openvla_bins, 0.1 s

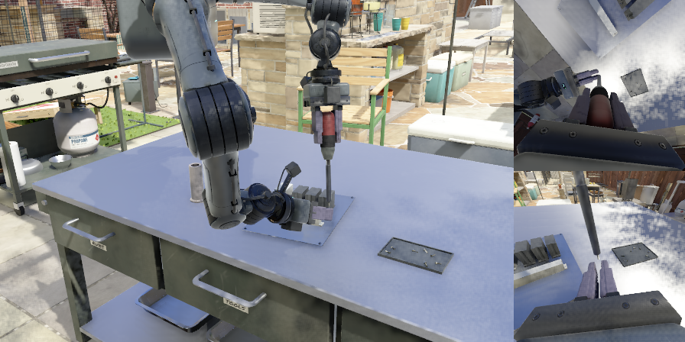R 157 99 1116, 78 15 61, 61 6 -79, 10. L 161 -75 1105, 4 99 11, 97 -6 22, 34. Base. Camera 601, -3 -93 -36

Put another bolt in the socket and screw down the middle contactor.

124 128 124 129 129 131 27 129 122 135 128 135 130 27 128 128 128
